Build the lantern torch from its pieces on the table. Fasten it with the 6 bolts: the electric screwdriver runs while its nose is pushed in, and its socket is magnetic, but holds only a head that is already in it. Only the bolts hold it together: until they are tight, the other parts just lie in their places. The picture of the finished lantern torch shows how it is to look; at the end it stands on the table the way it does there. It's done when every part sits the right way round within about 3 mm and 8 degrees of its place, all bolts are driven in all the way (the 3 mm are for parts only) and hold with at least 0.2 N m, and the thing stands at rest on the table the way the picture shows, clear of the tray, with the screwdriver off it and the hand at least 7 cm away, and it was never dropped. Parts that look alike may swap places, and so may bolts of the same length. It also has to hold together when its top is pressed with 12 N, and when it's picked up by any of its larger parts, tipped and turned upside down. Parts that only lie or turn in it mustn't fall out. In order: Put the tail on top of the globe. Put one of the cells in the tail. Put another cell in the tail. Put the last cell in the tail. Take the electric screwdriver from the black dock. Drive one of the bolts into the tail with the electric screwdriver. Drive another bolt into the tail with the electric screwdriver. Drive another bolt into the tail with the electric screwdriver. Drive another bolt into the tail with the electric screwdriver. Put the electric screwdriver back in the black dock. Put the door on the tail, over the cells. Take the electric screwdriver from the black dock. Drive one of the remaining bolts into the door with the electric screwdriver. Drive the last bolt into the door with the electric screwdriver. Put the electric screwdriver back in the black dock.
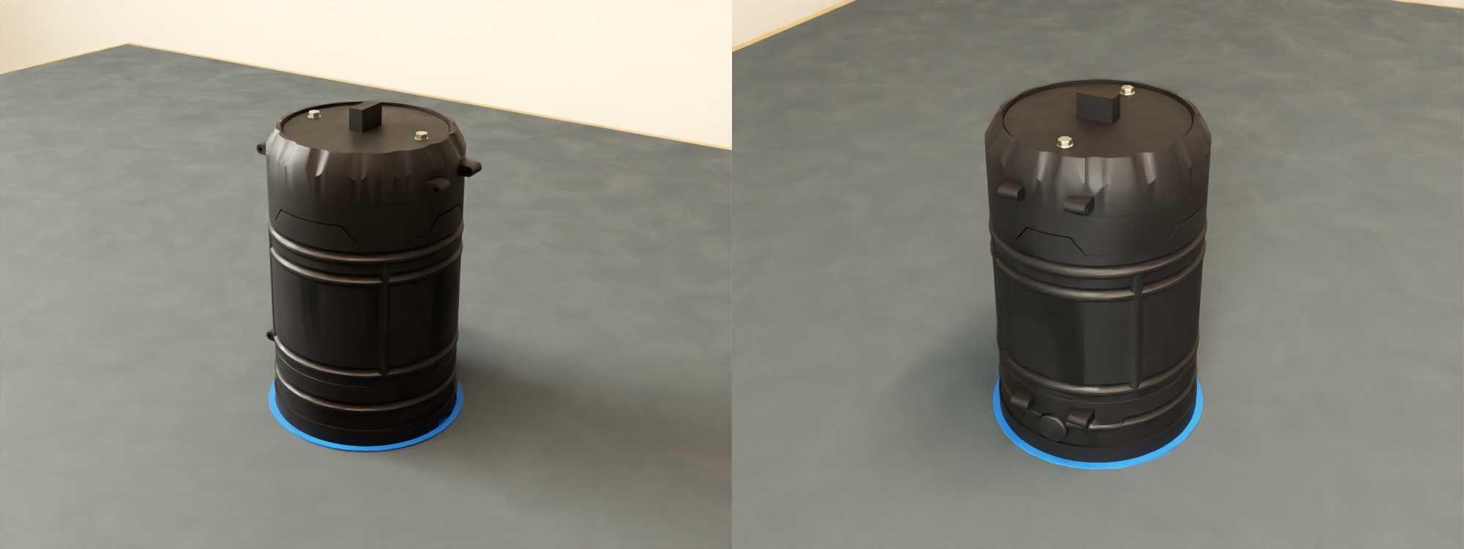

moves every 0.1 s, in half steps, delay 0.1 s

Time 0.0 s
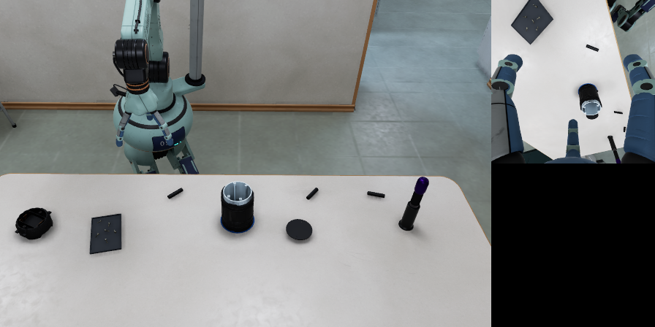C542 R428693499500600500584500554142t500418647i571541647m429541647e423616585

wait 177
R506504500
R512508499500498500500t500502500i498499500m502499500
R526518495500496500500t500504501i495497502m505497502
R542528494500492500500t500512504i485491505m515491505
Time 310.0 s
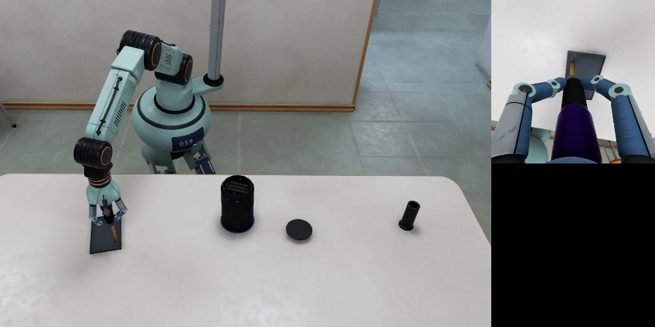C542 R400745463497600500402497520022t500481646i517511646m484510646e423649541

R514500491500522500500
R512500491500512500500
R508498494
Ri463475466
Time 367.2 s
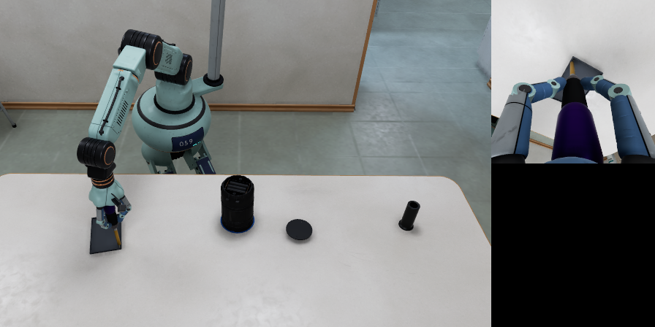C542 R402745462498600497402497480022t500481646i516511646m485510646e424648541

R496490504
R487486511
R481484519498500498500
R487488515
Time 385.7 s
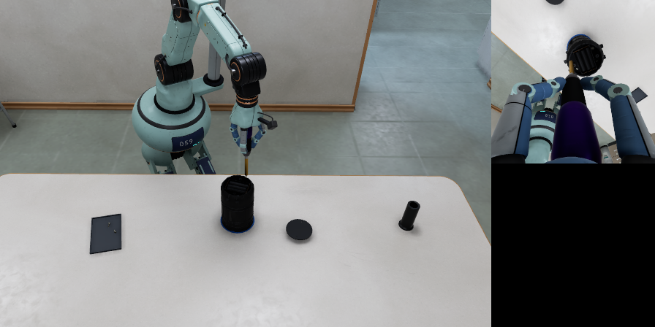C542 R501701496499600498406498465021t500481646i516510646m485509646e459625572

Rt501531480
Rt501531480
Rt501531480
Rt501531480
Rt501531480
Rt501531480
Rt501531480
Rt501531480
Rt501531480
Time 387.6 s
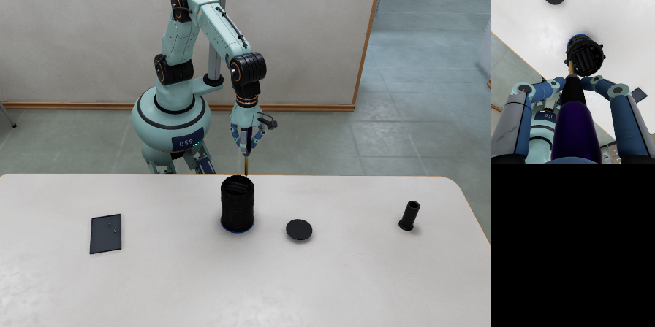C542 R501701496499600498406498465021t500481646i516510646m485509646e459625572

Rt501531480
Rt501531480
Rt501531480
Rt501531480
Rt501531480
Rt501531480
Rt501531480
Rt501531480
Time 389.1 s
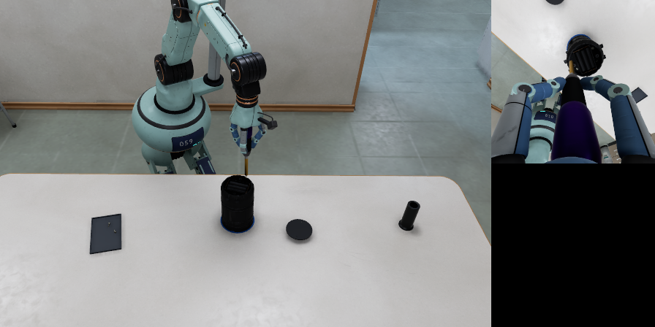C542 R501701496499600498406498465021t500481646i516510646m485509646e459625572

R500502496500498502500t501531480
R500506496t501531480
R500508498t501531480
R500508500t501531480
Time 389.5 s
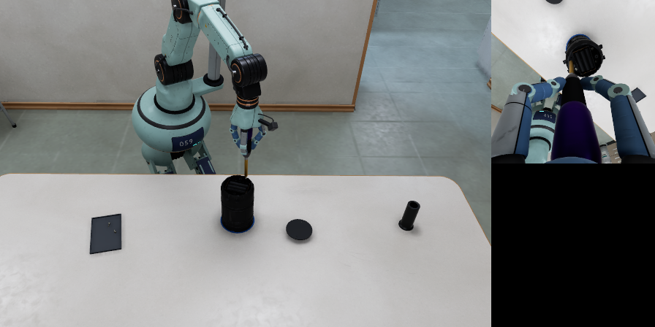C542 R501702495498600498407498464021t500481646i516510646m485509646e459626571

R500508500t501531480
R500508500t501531480
R500508500t501531480
R500506500t501531480
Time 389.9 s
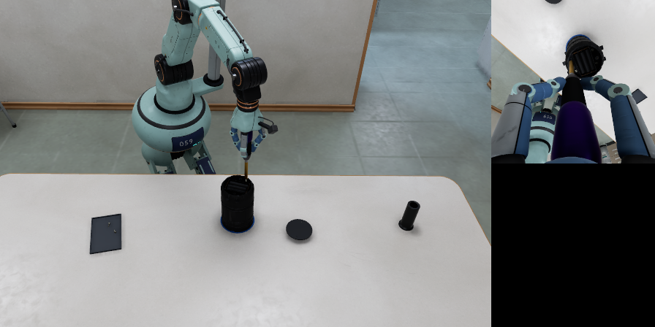C542 R501704495498600498407498464021t500481646i516510646m485509646e460626571

R500506502t501531480
R500508502t501531480
R500508500t501531480
R500508500t501531480
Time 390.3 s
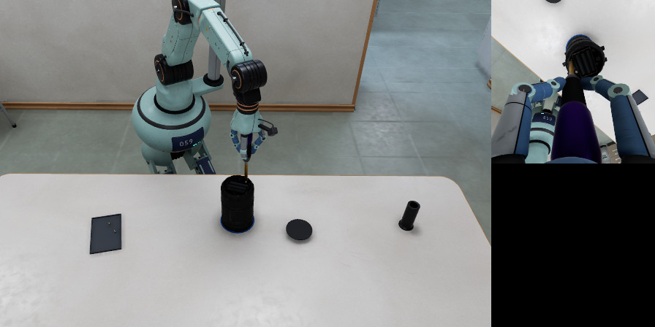C542 R501706495498600498407498464021t500481646i516510646m485509646e460626571

R500508500t501531480
R500506500t501531480i462474462
Rt501531480
Rt501531480
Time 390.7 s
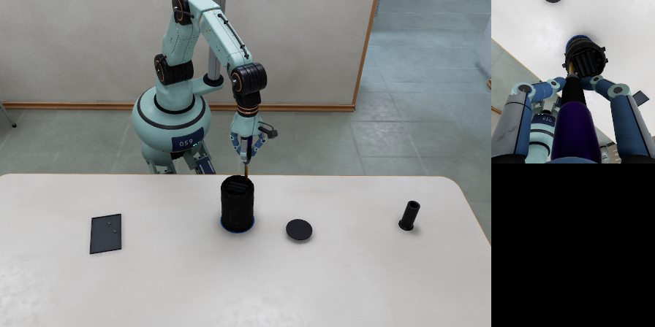C542 R501708495498600498407497464021t500481646i516510646m485509646e460627570

Rt501531480
Rt501531480
Rt501531480
R500502502t501531480
R498510502t501531480
R498518502t501531480
R498524500t501531480
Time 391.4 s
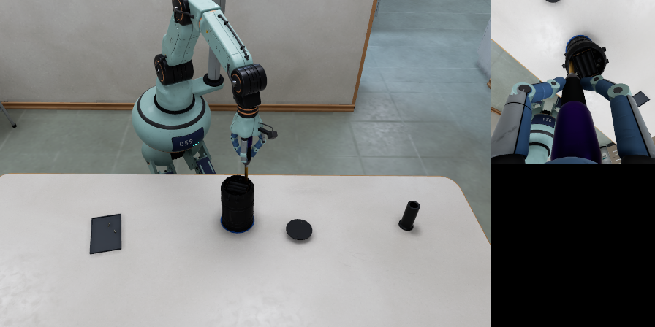C542 R501709495498600497407498464021t500481646i516510646m485509646e460627571

R500528500t501531480
R500532500i462477467m535479468
R500534500
Rt500531480
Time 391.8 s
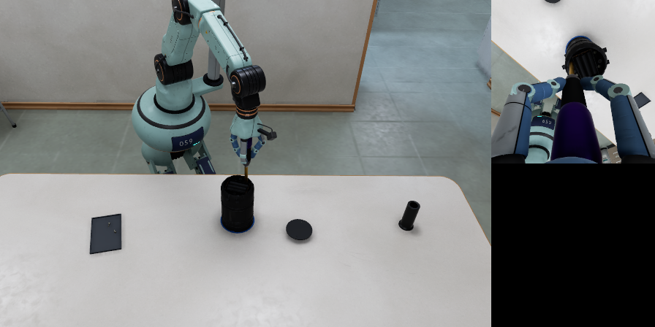C542 R501711495499600496407498464021t500481645i516510646m486509645e460627570

R500532498
hold
hold
hold
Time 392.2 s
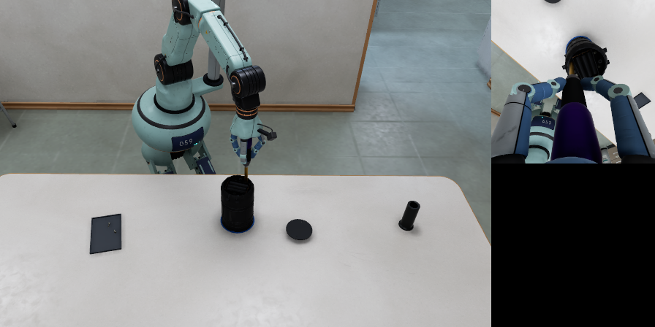C542 R501711495499600497407498464021t500481645i516511646m485509645e460627570

hold
hold
hold
hold
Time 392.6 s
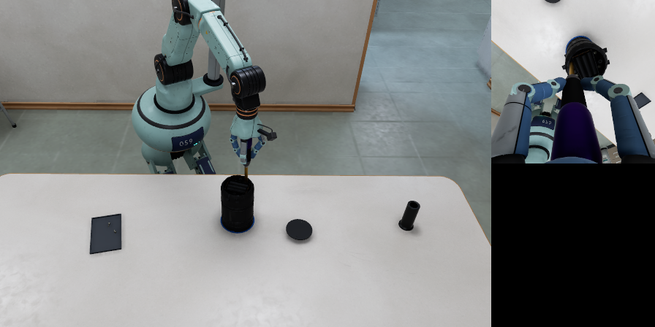C542 R501711495499600497407498464021t500481645i516511646m485509645e460627570

hold
hold
R498532500
hold
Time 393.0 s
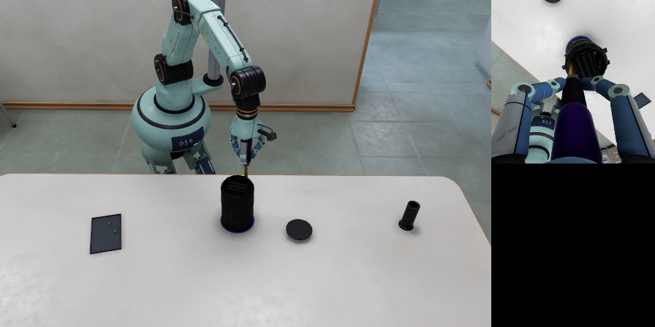C542 R501711495499600497407498464021t500481645i516511646m485509645e460627570

hold
R500530498
hold
hold
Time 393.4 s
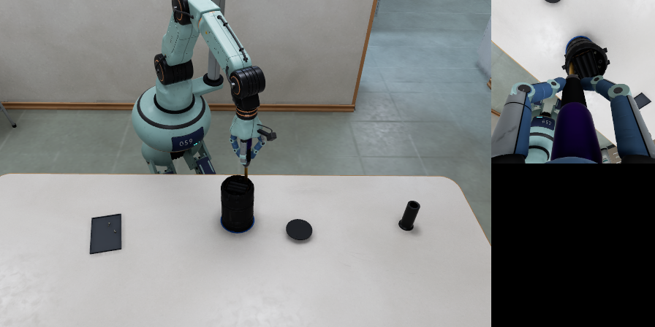C542 R501711495499600497407498464021t500481645i516510646m485509645e460627570

R500532500
hold
hold
hold
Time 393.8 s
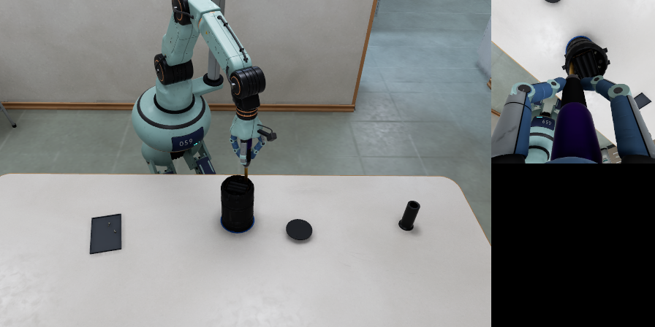C542 R501711496499600497407498464021t500481645i516511646m486509645e460627570

hold
hold
hold
R500530498
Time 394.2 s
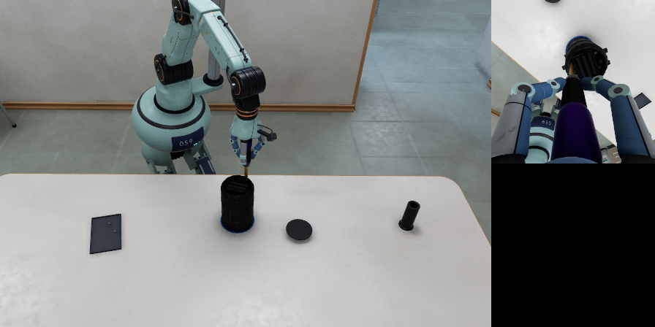C542 R501712496499600496407498464021t500481645i516511646m486509645e460627570

R500532498
hold
hold
hold
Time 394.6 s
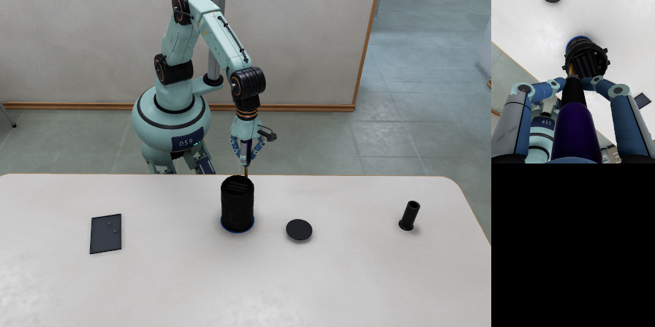C542 R501712495499600497407498464021t500481645i516511646m486509645e460627570

hold
R498530498i458481466m531475470
hold
R498532498
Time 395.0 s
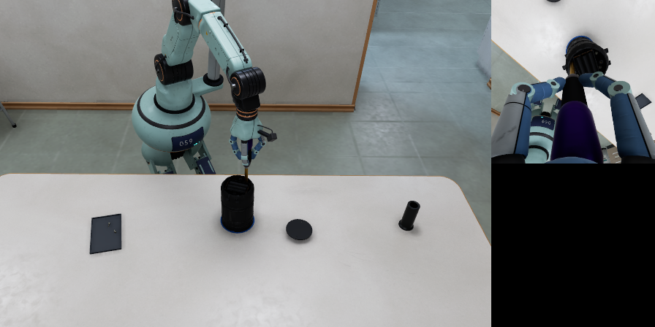C542 R501712496499600497407498464022t500481645i520506646m490513644e460627570

hold
hold
hold
hold
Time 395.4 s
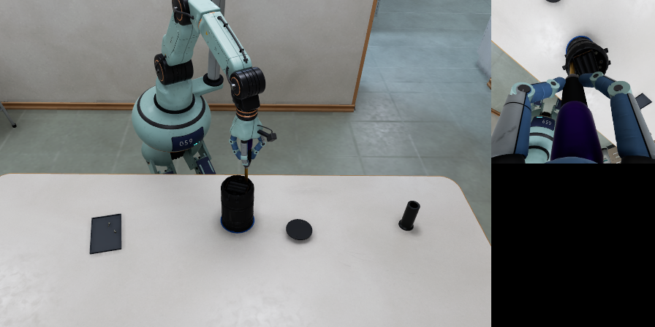C542 R501712496499600497407498464022t500481645i520506646m490513644e460627570

hold
hold
R498530498
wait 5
R500532498t500528484i462483473m528479476
Rt500512495i482492492m513490492
Rt500499500i500500501m499500500
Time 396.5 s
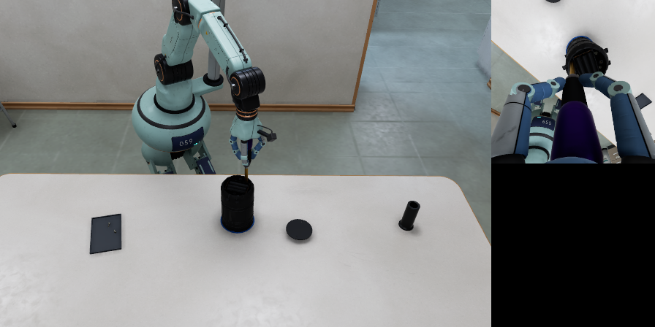C542 R501712496499600497407498464022t500480645i520506646m490513644e460627570

Rt500497500i502501500m498501500
Rt500496500i503502500m496502500
R498532498t500490500i507507499m487504501
Rt500489500i507509499m484504501
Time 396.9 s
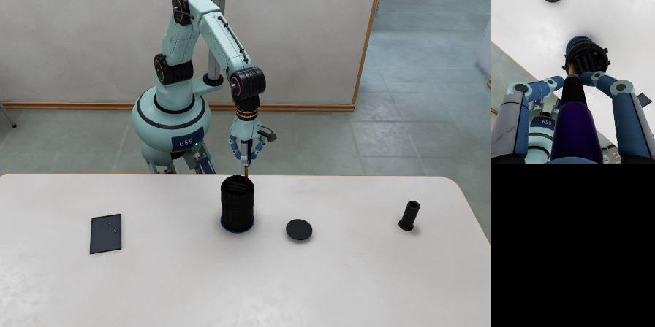C542 R501712496499600497407498464028t500477646i523507647m488515645e460627570

Rt500494500i504507500m488501501
R500532498t500499501i501504501m494499501
R502532496500500500500i499501501
R502532494496500498500t500502501i497500501m501498501
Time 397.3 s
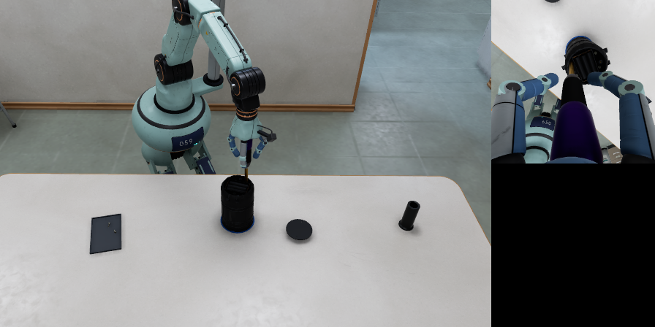C542 R501712495499600497407498464047t500468646i528515646m474517646e460627570

Rt500505500i495498500m503497500
Rt500506500m504497500
Rt500506500i495497500m504497500
Rt500505500i495497500m504498500
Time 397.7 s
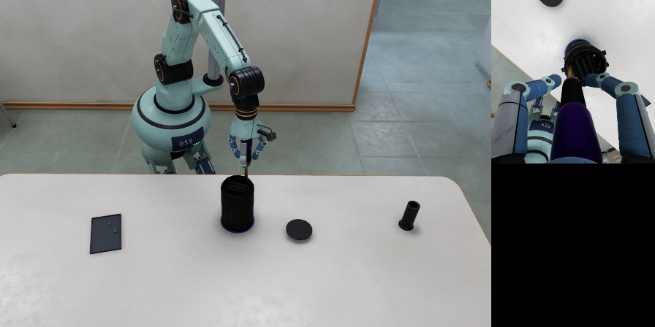C542 R501712495501600494407499464040t500473647i524514647m475514647e460626571

Rt500505500i495497500m504498500
Rt500505500i495497500m504498500
Rt500501500i495497500m504498500
Rt500500499i495497500m504498500
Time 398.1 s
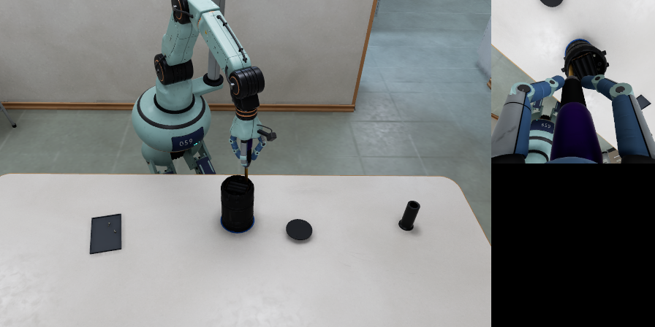C542 R501712495501600494407499464028t500478647i518511647m480511647e460626571

Ri499499499m504497500
Rt500512495i487492493m512493494
Rt500525488i472484481m527485482
Rt500535479i461478466m538479467
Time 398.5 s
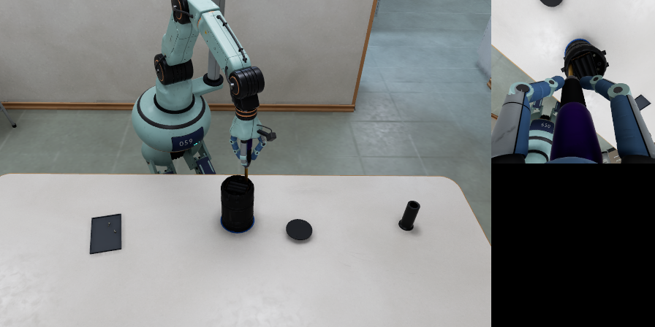C542 R501712495501600494407499464024t500478646i517509647m483510647e460626571

Rt500534478i461478465m538478466
hold
Rm537479467
Rt500533479
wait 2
R498506498
R498450498
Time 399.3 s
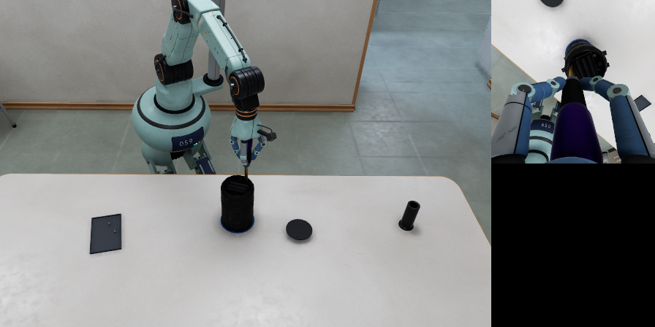C542 R501712495501600494407499464022t500480646i515510646m484510646e460626571

R496420498
R496444502m537478467
hold
hold
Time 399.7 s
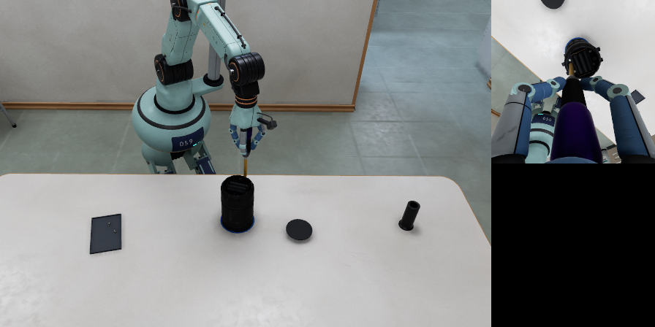C542 R500701495500600495407498464022t500480646i515510646m484510646e458625573

hold
hold
hold
R500498500
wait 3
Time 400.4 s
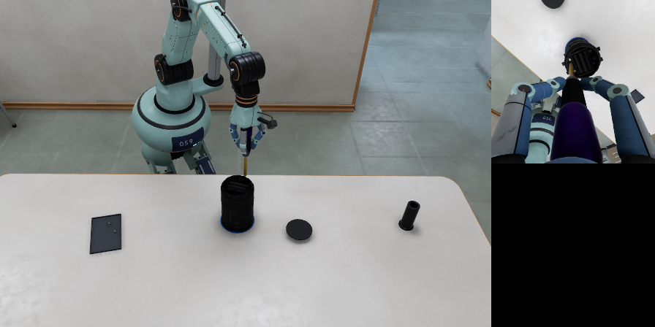C542 R501701495500600495407498464022t500480646i515510646m484510646e458625573

hold
hold
hold
hold
hold
hold
Rm537479467
hold
hold
hold
hold
hold
hold
hold
Ri462477465
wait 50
Ri463476465
hold
R502492500
R504484498i462477465
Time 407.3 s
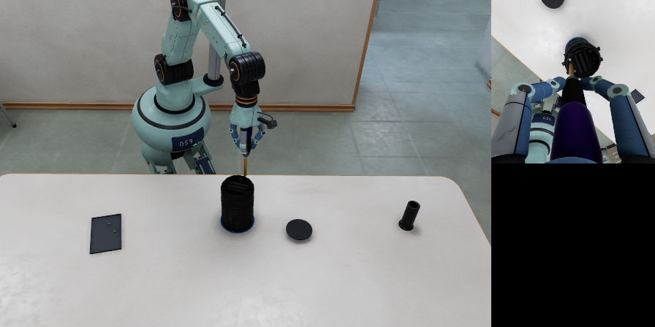C542 R501701495500600495407498464022t500480646i516510646m484510646e458625573

R514478491
R527478483
R541488476
R552504468500500498500
